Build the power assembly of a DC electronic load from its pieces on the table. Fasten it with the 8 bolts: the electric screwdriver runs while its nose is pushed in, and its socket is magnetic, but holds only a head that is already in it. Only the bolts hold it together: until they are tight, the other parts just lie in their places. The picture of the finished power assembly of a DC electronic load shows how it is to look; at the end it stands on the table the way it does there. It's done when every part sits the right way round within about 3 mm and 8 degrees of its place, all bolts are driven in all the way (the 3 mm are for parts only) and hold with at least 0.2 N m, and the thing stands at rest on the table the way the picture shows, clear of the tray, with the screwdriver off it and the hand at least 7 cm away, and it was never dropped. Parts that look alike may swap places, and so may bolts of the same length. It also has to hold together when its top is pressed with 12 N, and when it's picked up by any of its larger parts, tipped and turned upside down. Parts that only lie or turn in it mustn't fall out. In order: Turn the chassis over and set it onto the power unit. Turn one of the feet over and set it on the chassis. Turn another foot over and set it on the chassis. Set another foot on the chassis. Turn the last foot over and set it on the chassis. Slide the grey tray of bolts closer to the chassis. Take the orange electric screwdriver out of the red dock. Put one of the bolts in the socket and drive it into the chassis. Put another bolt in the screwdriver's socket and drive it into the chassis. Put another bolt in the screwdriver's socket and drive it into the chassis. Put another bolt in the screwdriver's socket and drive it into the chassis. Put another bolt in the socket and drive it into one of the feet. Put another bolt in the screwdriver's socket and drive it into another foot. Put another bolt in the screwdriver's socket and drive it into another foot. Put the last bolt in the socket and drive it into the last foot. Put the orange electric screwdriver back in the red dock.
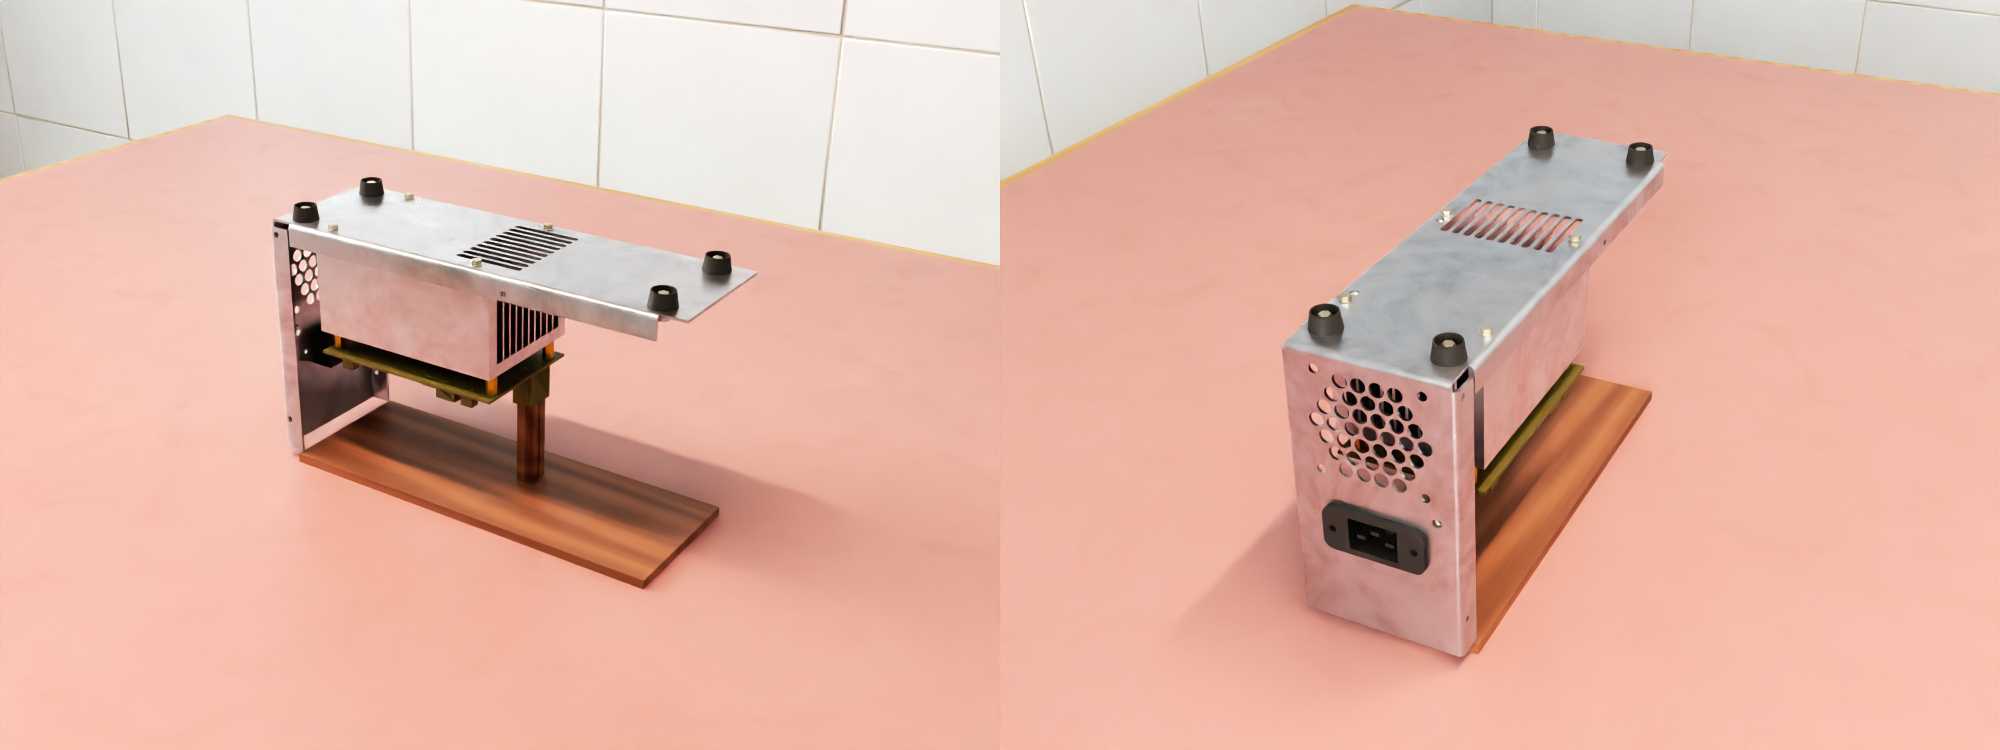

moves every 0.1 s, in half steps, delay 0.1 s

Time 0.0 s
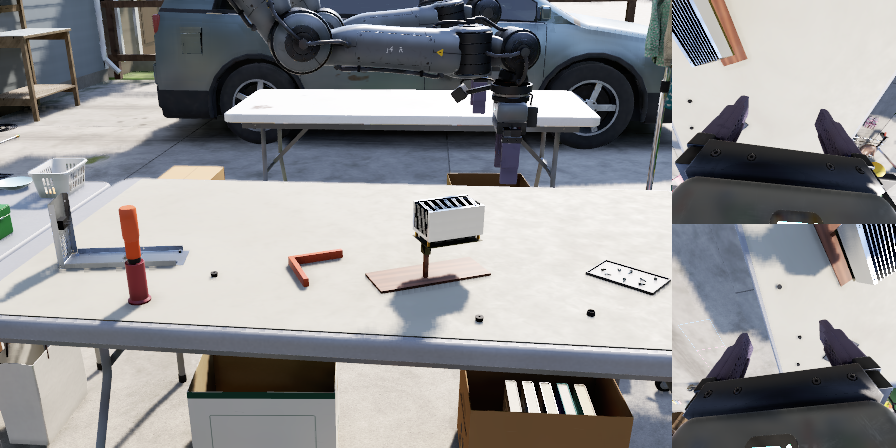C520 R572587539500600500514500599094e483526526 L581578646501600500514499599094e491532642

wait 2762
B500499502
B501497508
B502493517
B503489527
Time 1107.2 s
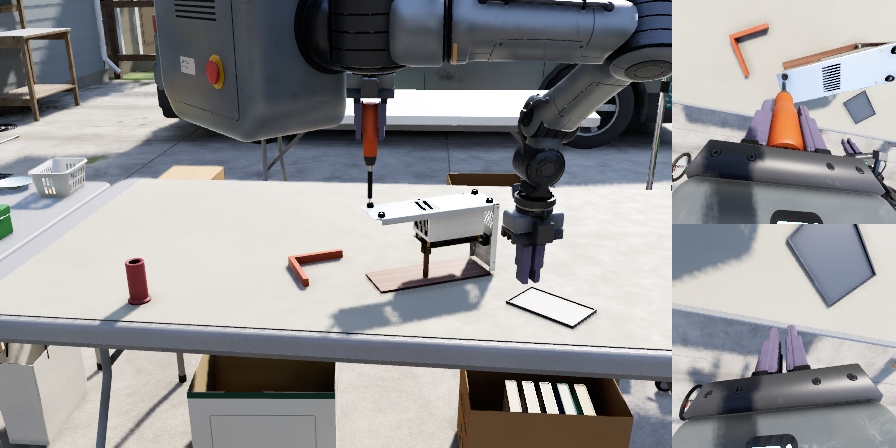C520 R582633525500600500597500523012e594521466 L515580585500600500599500489035e473482639

hold
hold
hold
hold
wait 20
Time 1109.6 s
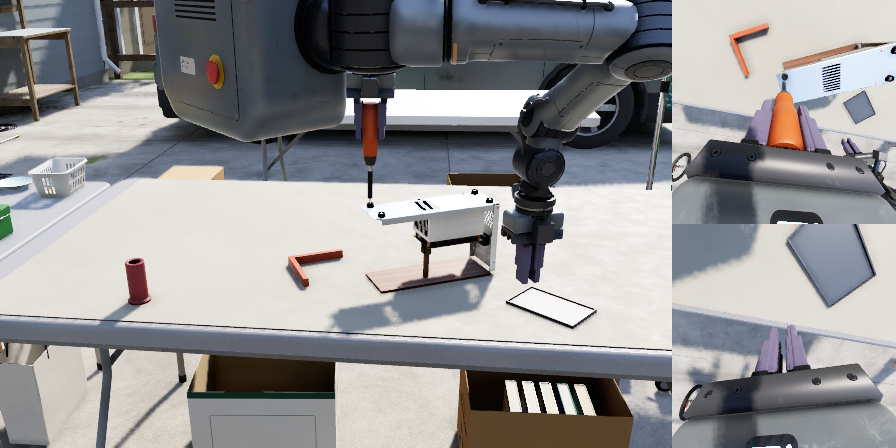C520 R582633525500600500597500523012e594521466 L515580585500600500599500489035e473482639

hold
hold
hold
hold
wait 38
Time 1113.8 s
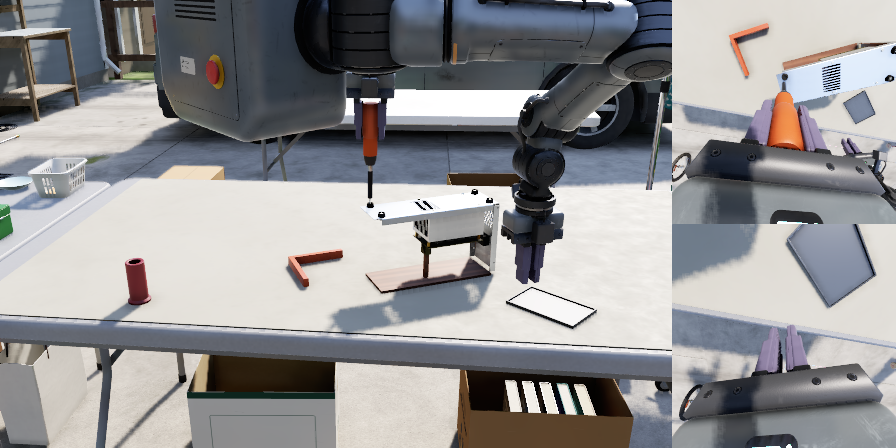C520 R582633525500600500597500523012e594521466 L515580585500600500599500489035e473482639

hold
hold
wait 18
L501498504
L501498513
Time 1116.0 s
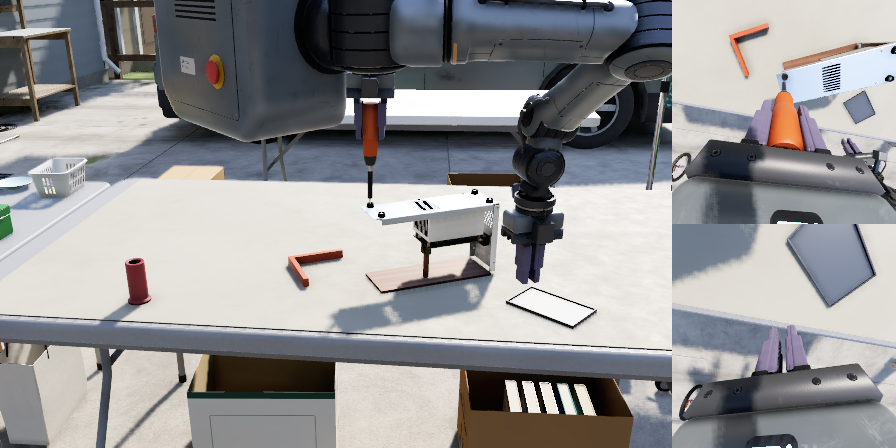C520 R582633525500600500597500523012e594521466 L515580585500600500599500489035e473482639

L502500515
L501504511
L501506504
L500504500
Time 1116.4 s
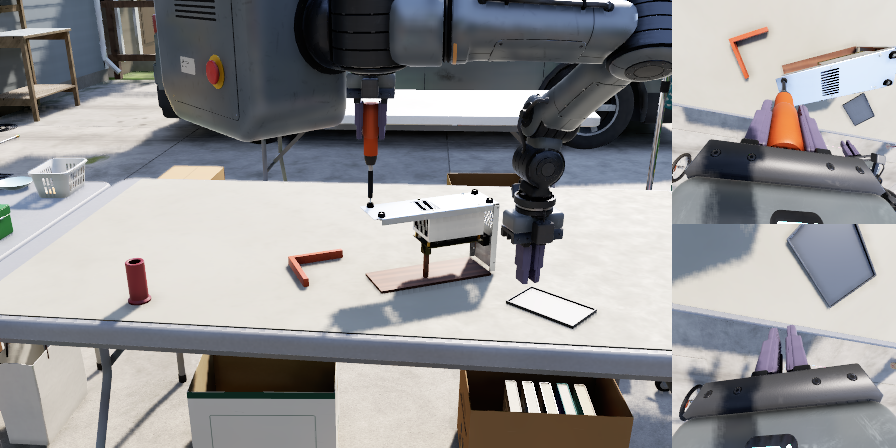C520 R582633525500600500597500523012e594521466 L515581588500600500599500489035e472482640

L500504500
L500504500
L500502500
L499500502
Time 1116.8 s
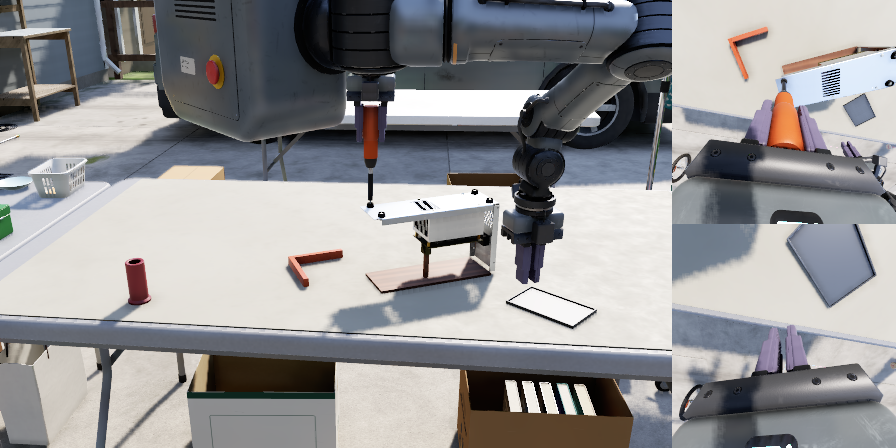C520 R582633525500600500597500523012e594521466 L515582588500600500599500489035e473483640

L499500502
hold
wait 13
L500500500
L500502500
